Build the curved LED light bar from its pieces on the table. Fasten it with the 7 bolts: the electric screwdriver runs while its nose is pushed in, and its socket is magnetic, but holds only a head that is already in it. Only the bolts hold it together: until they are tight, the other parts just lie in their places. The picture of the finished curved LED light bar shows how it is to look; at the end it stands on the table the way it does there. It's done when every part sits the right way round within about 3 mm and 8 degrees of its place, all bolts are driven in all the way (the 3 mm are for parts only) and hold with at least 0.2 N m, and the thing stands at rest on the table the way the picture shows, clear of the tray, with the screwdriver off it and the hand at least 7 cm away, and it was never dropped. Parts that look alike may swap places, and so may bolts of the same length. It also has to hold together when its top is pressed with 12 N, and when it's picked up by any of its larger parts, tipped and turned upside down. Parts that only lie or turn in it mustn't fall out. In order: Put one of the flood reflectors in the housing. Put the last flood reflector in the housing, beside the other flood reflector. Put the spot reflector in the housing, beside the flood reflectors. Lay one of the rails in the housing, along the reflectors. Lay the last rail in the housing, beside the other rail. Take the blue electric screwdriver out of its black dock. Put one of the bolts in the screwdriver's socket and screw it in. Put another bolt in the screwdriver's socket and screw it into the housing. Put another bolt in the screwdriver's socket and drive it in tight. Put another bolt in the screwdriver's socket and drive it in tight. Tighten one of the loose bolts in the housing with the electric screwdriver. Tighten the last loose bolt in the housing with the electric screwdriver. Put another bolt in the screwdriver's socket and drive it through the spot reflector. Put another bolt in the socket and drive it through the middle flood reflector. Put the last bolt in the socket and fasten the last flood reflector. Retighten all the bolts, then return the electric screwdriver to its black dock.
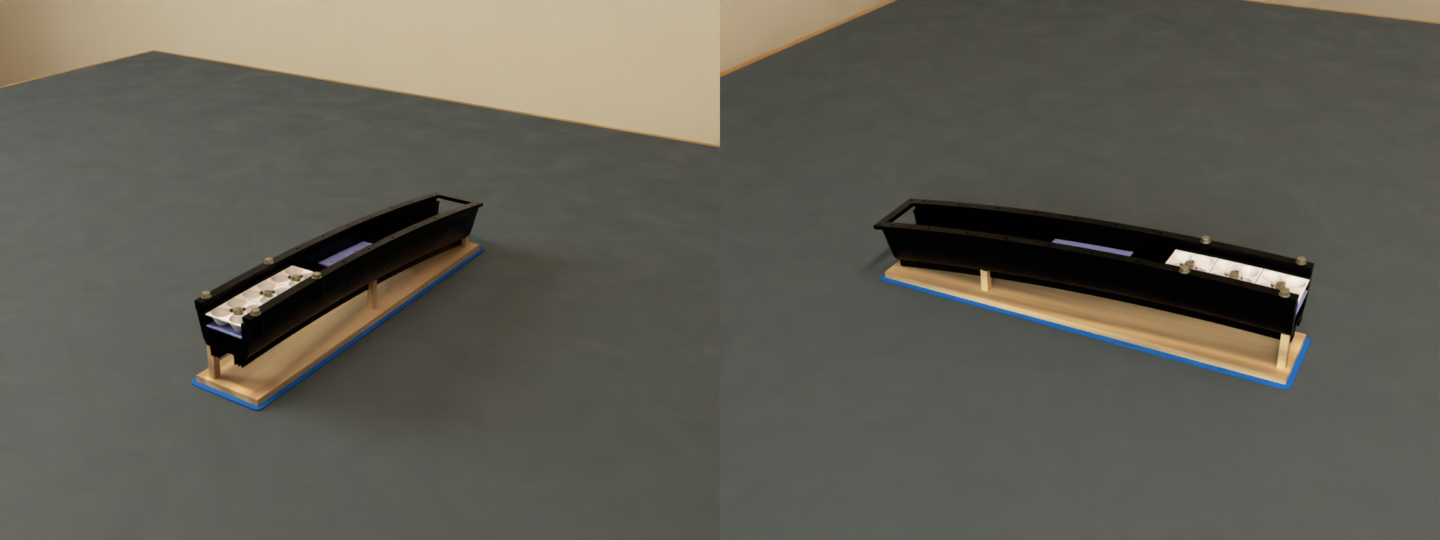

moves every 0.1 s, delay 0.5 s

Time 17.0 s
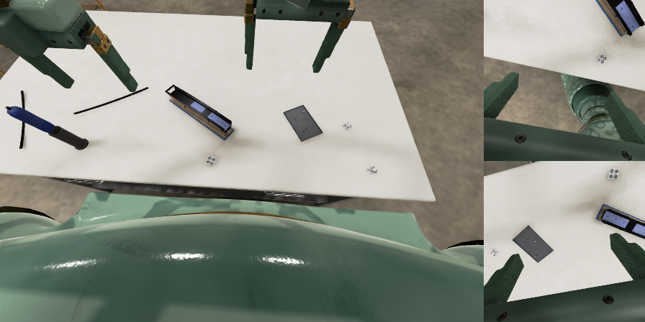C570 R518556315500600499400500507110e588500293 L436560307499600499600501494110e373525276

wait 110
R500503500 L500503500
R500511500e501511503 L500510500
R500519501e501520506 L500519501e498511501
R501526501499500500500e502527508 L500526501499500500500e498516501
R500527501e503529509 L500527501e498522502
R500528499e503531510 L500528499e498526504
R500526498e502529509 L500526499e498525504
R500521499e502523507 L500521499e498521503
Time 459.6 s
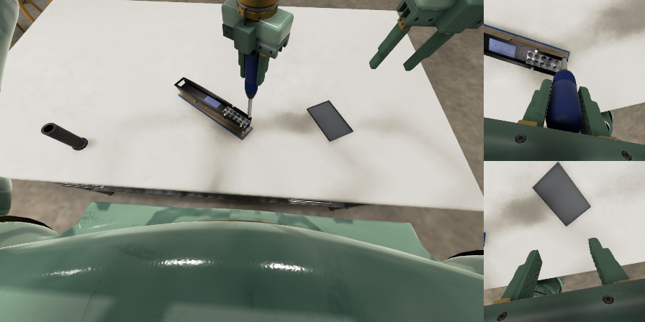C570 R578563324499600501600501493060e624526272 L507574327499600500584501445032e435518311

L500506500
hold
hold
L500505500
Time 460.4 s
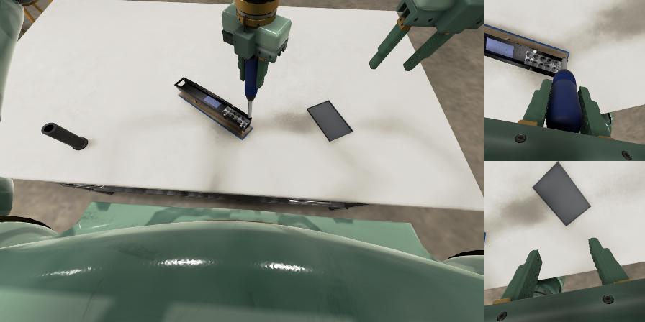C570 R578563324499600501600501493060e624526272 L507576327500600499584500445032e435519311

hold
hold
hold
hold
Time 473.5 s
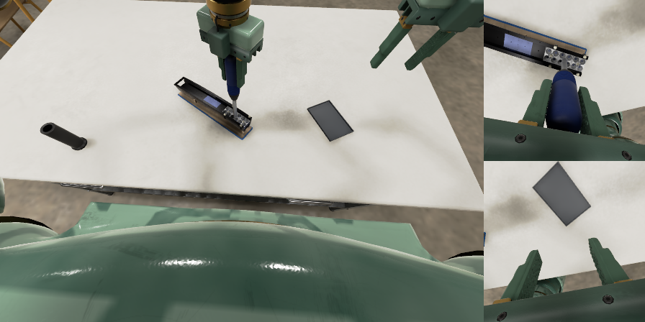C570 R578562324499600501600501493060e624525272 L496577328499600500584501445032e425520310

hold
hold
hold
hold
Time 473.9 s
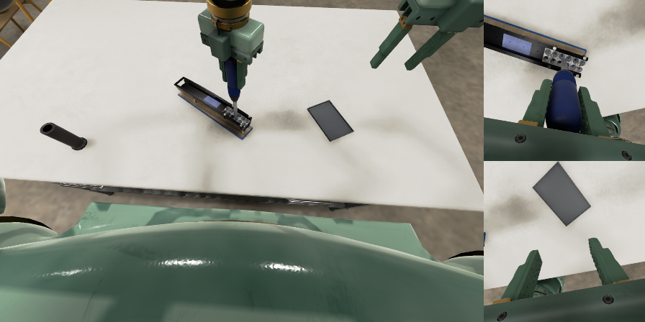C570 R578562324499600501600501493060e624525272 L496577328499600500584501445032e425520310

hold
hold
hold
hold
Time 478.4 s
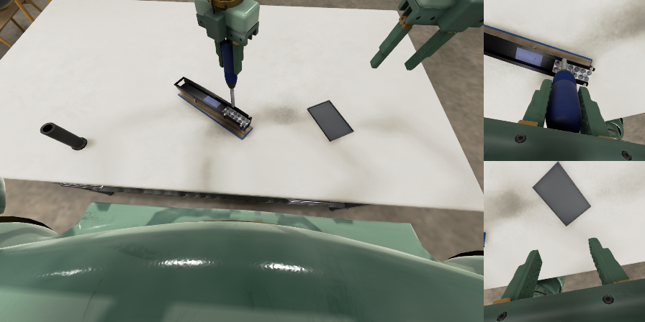C570 R578562324499600501600501493060e624525272 L494575337499600500584501445032e426520310

hold
hold
hold
hold
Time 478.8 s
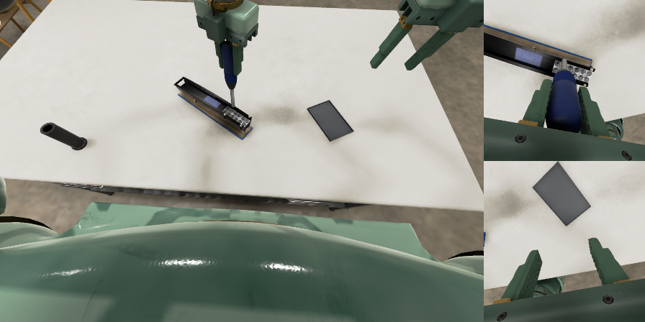C570 R578562324499600501600501493060e624525272 L494575337499600500584500445032e425520310

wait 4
L500503500
L500502500
L500501499
L500499499
L499496499
L497495497
L495492495
L492492493
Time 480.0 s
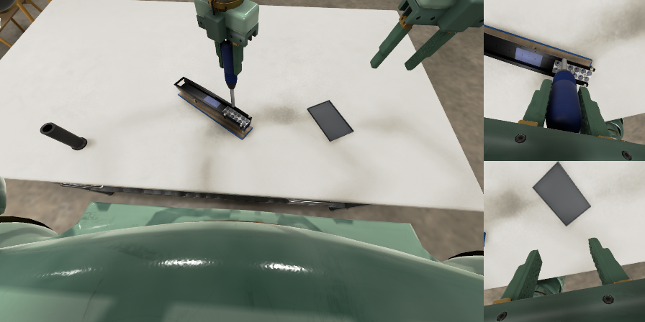C570 R578562324499600501600501493060e624525272 L494575337499600499584501445032e426520310

L491494491
L493500493
L495503495
hold
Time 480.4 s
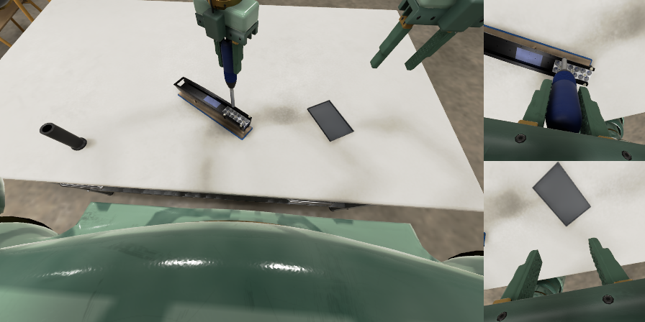C570 R578562324499600501600501493060e624525271 L493574336500600500584500445032e424519309

L499500498
hold
hold
hold
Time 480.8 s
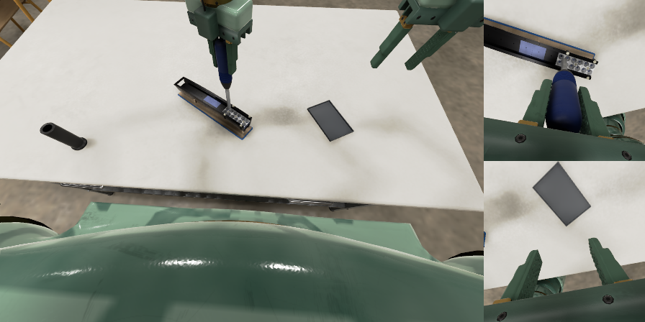C570 R578562324499600501600501493060e624525271 L490573333499600500584501445032e421518308

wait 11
L500499499
L500500499
L500502499
L500503499
L500504499
L500504499
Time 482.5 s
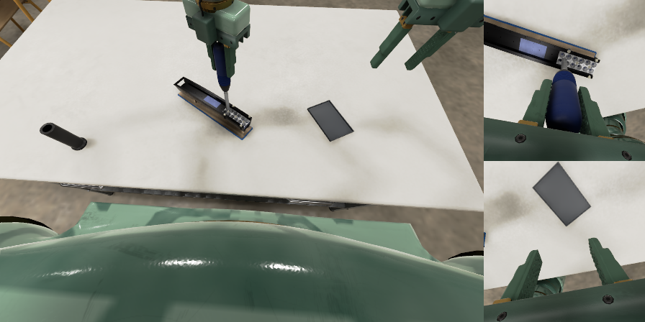C570 R578562324499600501600501493060e624525271 L490574333499600499584501445032e421519308

L500504499
L499503499
L500505500
L500506500
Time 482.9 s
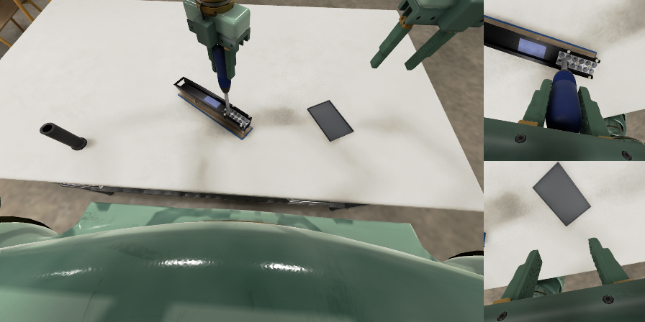C570 R578562324499600501600501493060e624525271 L490575333499600499584501445032e421520309

L500506500
L499506499
hold
hold
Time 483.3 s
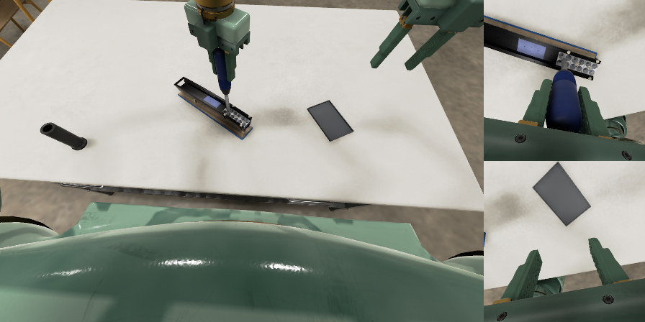C570 R578562324499600501600501493060e624525272 L490577333499600500584501445032e421520309

hold
hold
hold
hold
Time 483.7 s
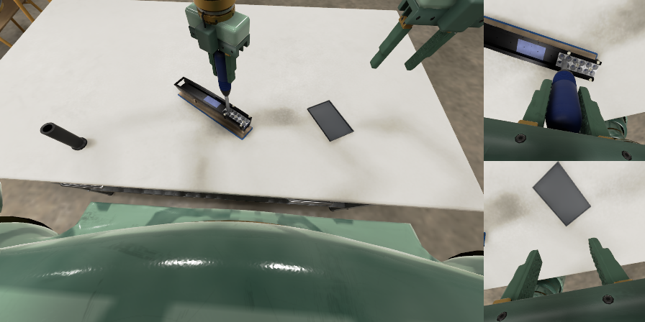C570 R578562324499600501600501493060e624525272 L490578333499600500584501445032e420521309

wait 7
L500501499
L500498499
L500495499
L499492498
L498488496e498496498
L496487492
L495490490
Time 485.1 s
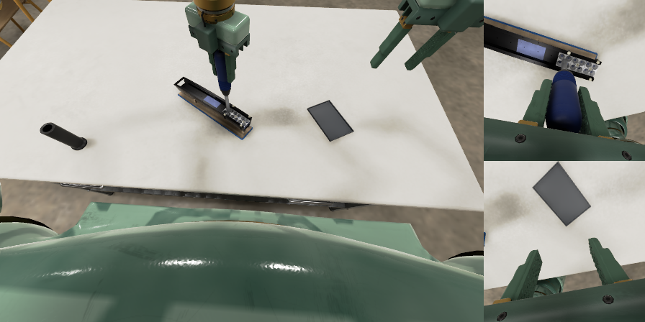C570 R578562324499600501600501493060e624525271 L490577333499600500584501445032e421520309

L495495490
L495497492
L497498494
hold
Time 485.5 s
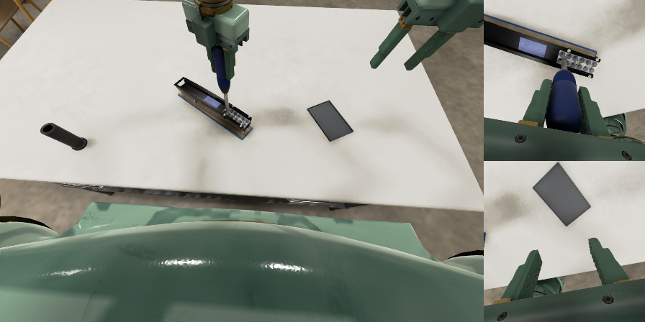C570 R578563325499600501600501493060e624526272 L489574331499600500584501445032e420520309

hold
hold
hold
hold
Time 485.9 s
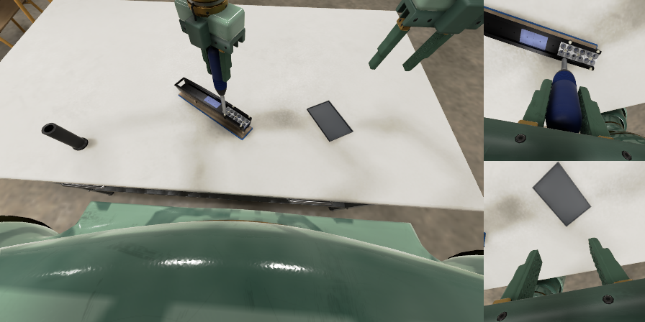C570 R578563324499600501600501493060e624526272 L487573328499600500584501445032e417518308

hold
hold
hold
hold
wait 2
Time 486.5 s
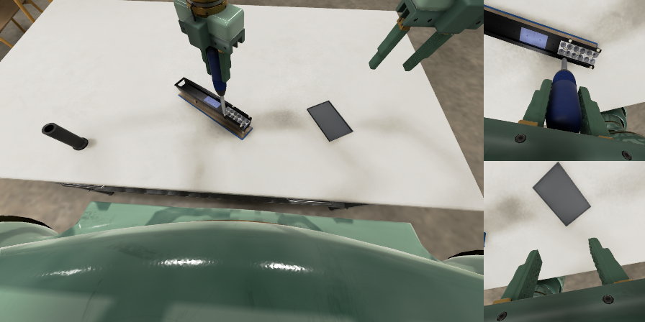C570 R578563324499600501600501493060e624526272 L487573328499600500584501445032e417518308

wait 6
L500500500
L500502500
L499503499
L499503499
L499502499
L500503499
L500504499
L500505500
L500505500
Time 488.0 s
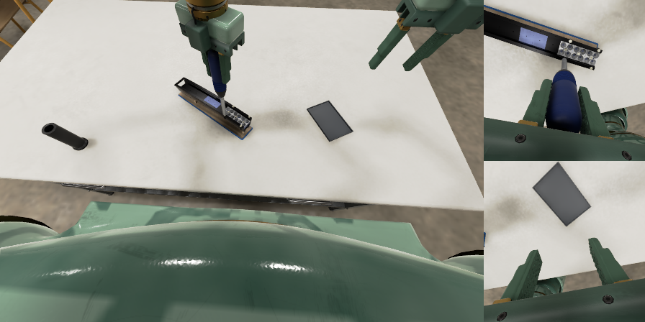C570 R578563324499600501600501493060e624526272 L487575328499600499584501445032e417519308

L500505499
L500505499
hold
hold
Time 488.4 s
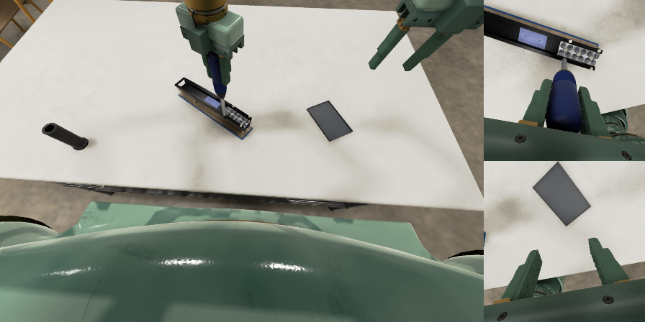C570 R578563325499600501600501493060e624526272 L487576329499600500584501445032e417520308

hold
hold
hold
hold
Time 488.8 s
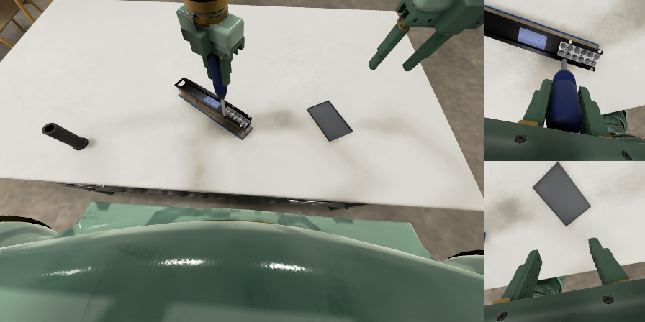C570 R578563325499600501600501493060e624526272 L487576329499600500584501445032e417520308

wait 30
L500502499
L500501500
L499499500
L499496499
L500491499
L500484499
L500474499
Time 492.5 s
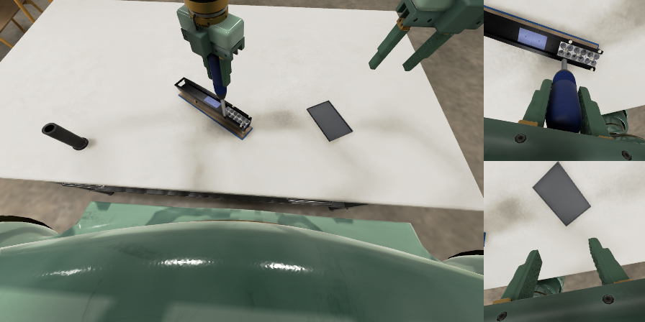C570 R578563324499600501600501493060e624526272 L487576329499600500584501445032e417520308

L500469498
L500467498
L500469499
L500480499
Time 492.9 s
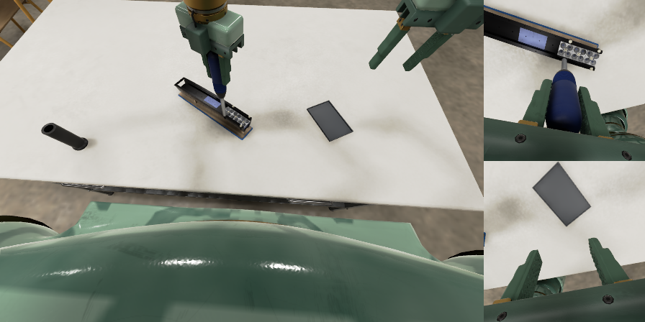C570 R578563324499600501600501493060e624526271 L487573328499600499584500445032e417518307

hold
hold
L500499500
hold
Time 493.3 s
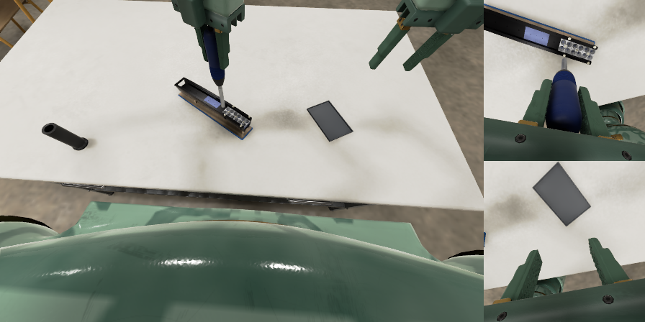C570 R578563324499600501600501493060e624526272 L487560328499600499584500445032e418509305

hold
hold
hold
hold
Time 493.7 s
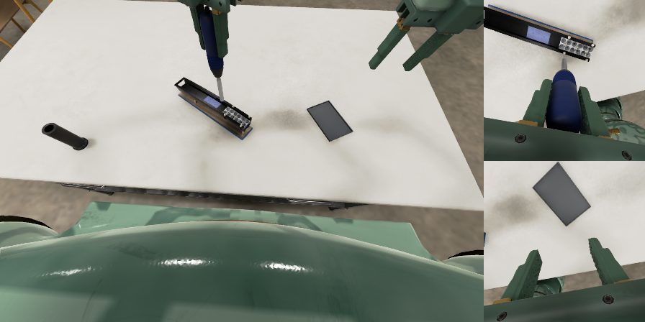C570 R578563324499600501600501493060e624526272 L487558328499600499584501445032e418508305

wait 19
B500504500
B500514500
B500526500
B500536500
B500546501
B500554501
B500559500
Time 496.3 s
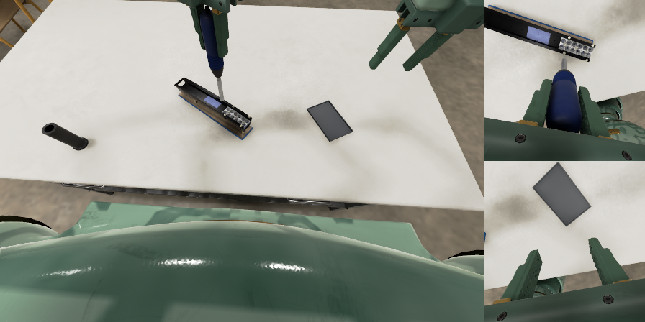C570 R578564324499600501600501493060e622526272 L487558328499600499584501445032e416508305

B500563500
B500565500
B500563501
B500560501
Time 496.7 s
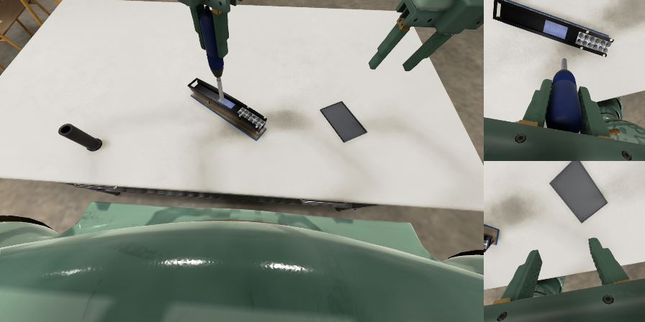C570 R578563324499600501600501493060e620526272 L487558328499600499584501445032e415508305

B500554500
B500546500
B500536501
B500525501
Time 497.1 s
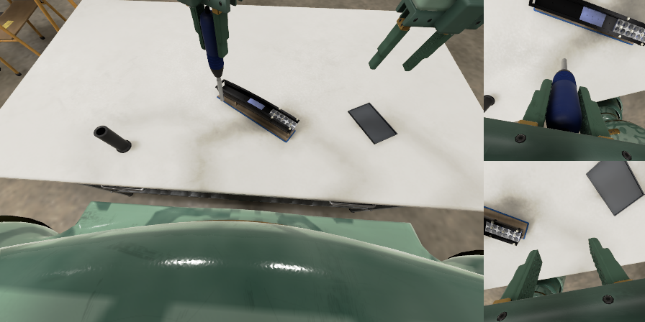C570 R578563324499600501600501493060e624526272 L487558328499600499584500445032e418508305

B500514500
hold
hold
hold
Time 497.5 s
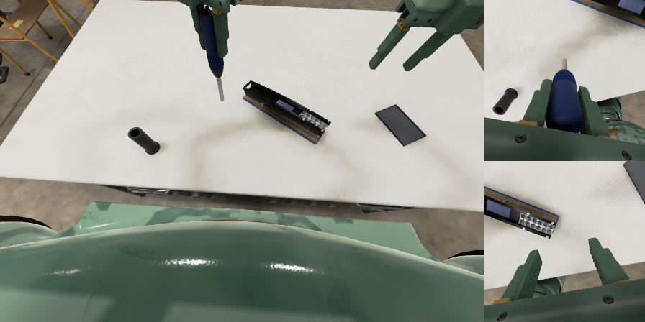C570 R578563324500600501600500493060e623526272 L487558328499600499584500445032e417508305

hold
hold
hold
hold
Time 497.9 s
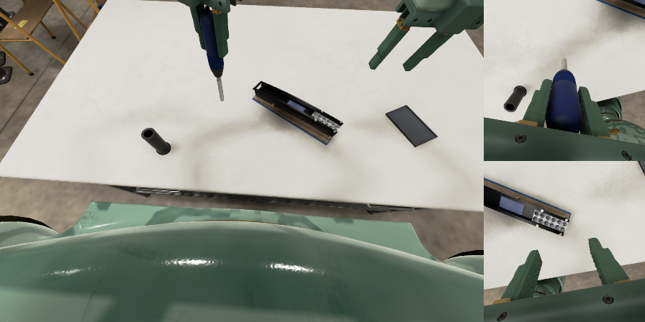C570 R578563324499600501600501493060e624526272 L487558328499600499584500445032e418508305

hold
hold
hold
hold
